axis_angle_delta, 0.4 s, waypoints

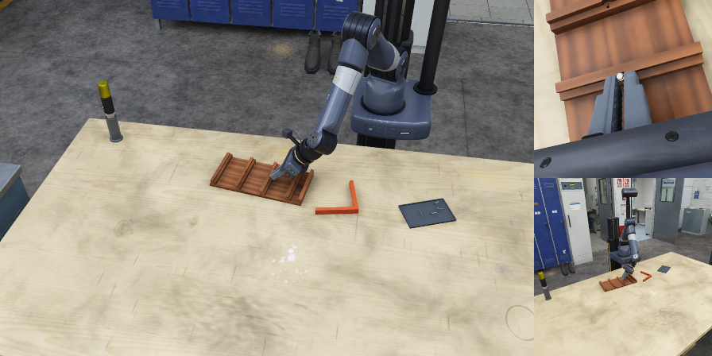R 503 -319 39, -6 -66 -75, -99 13 -3, 6. Base. Camera 1846 -49 1256, -73 -16 -67, -20 98 -2

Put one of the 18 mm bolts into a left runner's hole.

position: 0.0 0.0 0.2; rotation: 0.99 -0.05 0.15 0.3; gripper: 0.0
base: 0.0 0.0 0.0
